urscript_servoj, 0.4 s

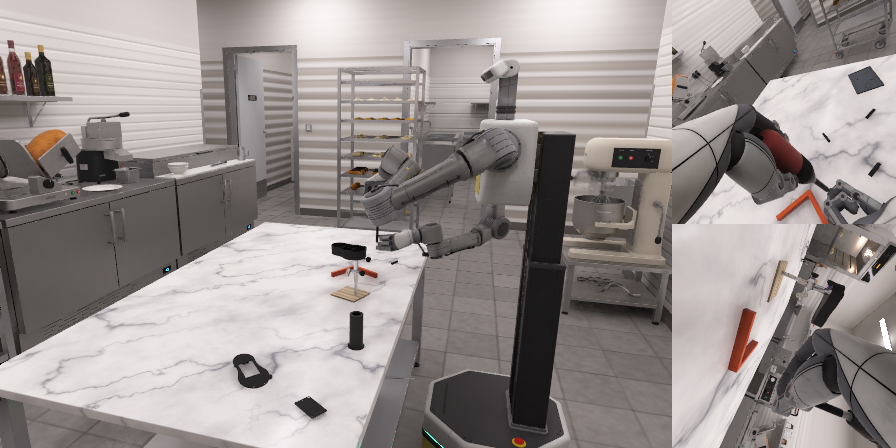R joints -7 19 -46 104 -69 -23 2, 505 -62 864, 94 -24 -25, 27 96 6, 0, tips 19 46 122, 20 55 123, 7 48 71, -11 45 63. L joints 56 30 -64 130 34 -86 59, 508 -57 1039, 3 -3 -100, -77 63 -4, 26, tips 15 -30 134, 27 -75 136, 7 -70 135, -11 -68 131. Torso joints 802. Base. Camera 140 1751 1424, 28 -93 -24, -96 -29 0
servoj([-0.1307, 0.3264, -0.7971, 1.8123, -1.2129, -0.3947, 0.0265]) # right
rq_move(255) # right
set_thumb([0.019, 0.046, 0.122]) # right
set_index([0.020, 0.055, 0.123]) # right
set_middle([0.007, 0.048, 0.071]) # right
set_ring([-0.011, 0.045, 0.063]) # right
servoj([0.9782, 0.5285, -1.1191, 2.2721, 0.5851, -1.5020, 1.0356]) # left
rq_move(192) # left
set_thumb([0.015, -0.030, 0.134]) # left
set_index([0.027, -0.075, 0.136]) # left
set_middle([0.007, -0.070, 0.135]) # left
set_ring([-0.011, -0.068, 0.131]) # left
set_torso([0.802])
set_base([0.000, 0.000, 0.0000])

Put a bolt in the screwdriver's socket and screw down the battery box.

servoj([-0.1414, 0.3315, -0.8067, 1.8323, -1.2074, -0.4059, 0.0132]) # right
set_thumb([0.019, 0.045, 0.121]) # right
set_index([0.020, 0.056, 0.123]) # right
set_middle([0.006, 0.047, 0.077]) # right
set_ring([-0.011, 0.044, 0.069]) # right
servoj([0.9960, 0.5337, -1.0976, 2.2770, 0.6150, -1.5124, 1.0339]) # left
rq_move(229) # left
set_thumb([0.024, -0.070, 0.116]) # left
set_index([0.021, -0.041, 0.121]) # left
set_middle([0.007, -0.063, 0.133]) # left
